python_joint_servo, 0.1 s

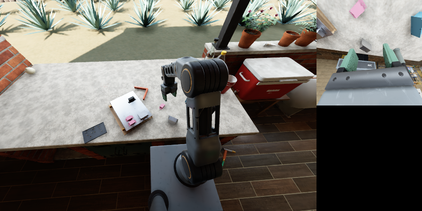R joints -8 28 100 -4 64 -16, 486 50 162, -19 -10 -98, 45 -89 0, 66. Torso joints 458. Base. Head -4 54. Camera 13 162 716, 59 -4 -81, -7 -100 0
arm.servo_j([-0.148, 0.484, 1.744, -0.075, 1.115, -0.285])
arm.gripper.move(0.066)
torso.move(0.458)
base.move(0.000, 0.000, 0.000)
head.move(-0.069, 0.943)

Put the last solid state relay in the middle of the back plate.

arm.servo_j([-0.179, 0.545, 1.779, -0.067, 0.928, -0.415])
head.move(-0.071, 0.943)
